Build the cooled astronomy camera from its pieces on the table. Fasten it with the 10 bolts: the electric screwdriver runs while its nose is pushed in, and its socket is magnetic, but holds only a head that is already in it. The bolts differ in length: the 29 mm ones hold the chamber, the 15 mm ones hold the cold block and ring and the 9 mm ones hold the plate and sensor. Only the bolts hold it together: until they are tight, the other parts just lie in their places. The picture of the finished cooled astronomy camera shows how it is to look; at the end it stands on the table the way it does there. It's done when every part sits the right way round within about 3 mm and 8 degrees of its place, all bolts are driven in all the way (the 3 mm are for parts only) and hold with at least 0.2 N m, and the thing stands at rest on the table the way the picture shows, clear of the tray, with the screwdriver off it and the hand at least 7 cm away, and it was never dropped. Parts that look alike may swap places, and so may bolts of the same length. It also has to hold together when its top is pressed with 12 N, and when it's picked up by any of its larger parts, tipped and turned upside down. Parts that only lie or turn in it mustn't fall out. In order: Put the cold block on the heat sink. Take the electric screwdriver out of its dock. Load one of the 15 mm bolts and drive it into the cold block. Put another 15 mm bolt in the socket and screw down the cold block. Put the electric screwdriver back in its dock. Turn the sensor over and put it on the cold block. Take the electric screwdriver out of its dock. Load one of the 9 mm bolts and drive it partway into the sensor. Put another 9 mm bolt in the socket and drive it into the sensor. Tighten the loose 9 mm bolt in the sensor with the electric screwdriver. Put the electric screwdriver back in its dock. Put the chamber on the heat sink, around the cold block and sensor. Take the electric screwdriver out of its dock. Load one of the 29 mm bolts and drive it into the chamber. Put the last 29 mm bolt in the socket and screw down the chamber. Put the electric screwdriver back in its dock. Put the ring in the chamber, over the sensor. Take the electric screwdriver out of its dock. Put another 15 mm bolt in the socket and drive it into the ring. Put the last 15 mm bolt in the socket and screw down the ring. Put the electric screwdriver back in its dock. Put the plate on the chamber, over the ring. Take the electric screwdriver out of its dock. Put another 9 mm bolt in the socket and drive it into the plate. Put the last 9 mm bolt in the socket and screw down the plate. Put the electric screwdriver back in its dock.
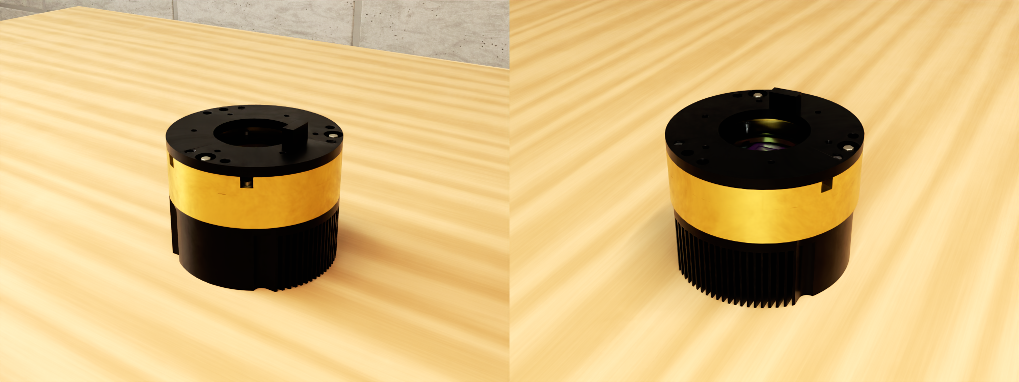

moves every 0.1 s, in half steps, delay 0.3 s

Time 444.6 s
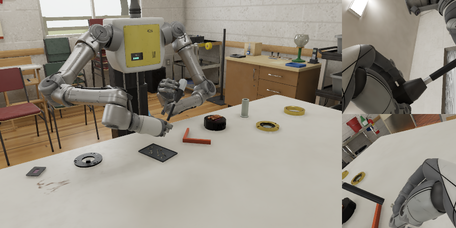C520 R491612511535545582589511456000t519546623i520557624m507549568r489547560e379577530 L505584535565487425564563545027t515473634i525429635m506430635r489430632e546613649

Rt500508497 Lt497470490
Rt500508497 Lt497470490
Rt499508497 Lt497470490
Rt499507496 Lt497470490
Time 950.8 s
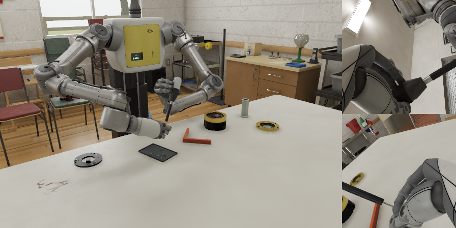C520 R490613510536544582589510455000t519545622i520557624m507547573r489544565e378563524 L501582533560482422573551545027t515471634i525427635m507427635r488428631e555604640

Rt499503499 Lt497470489
Rt499503499 Lt497470489
Rt499503499 Lt497470489
Rt499503499 Lt497470489
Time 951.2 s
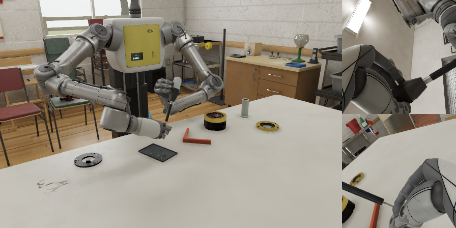C520 R490613510536544582589510455000t519545622i520557624m507547573r489544566e378563524 L501582533560482422573551545027t515471634i525427635m507427635r489428631e555604640

Rt499503499 Lt497470489
Rt499503499 Lt497470489
Rt499503499 Lt497470489
Rt499503499 Lt497470489
Rt499503499 Lt497470489
Rt499503499 Lt497470489
Rt499503499 Lt497470489
Rt499503499 Lt497470489
Rt499503499 Lt497470489
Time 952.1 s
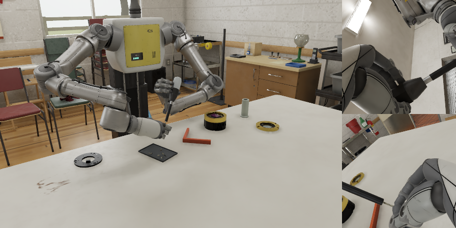C520 R490613510536544582589510455000t519545623i520557624m507547573r489544566e378563524 L501582533560482422573552545027t515471634i525427635m507427635r489428631e555604640

Rt499503499 Lt497470489
Rt499503498 Lt497470489
Rt499503498 Lt497470489
Rt499503498 Lt497470489
Rt499503499 Lt497470489
Rt499503499 Lt497470489
R501498504t499502499i500498499 L501494504t497470489
Rt500501500i500499500 L503490509t497470489
Rt500499500i500501500 L508486513t497470489
L516482525500502498500t497470489
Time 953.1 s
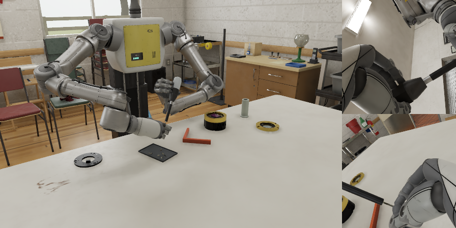C520 R490613510536544582589510455000t519545623i520557624m507547573r489544566e378563524 L501582533560482422573551545027t515471634i525427635m507427635r489428631e555604640

Rt500497500i500503500m500500502r500500502 L526482538503506496500t497470489e546480529
Rt499495500i499505500r500499504 L542488555505510493500t497470489
Rm500500502r500499504 L554494567510512487500t497470489
R501498504m500500502r500499503 L565502577515512484500t497470489e592440585
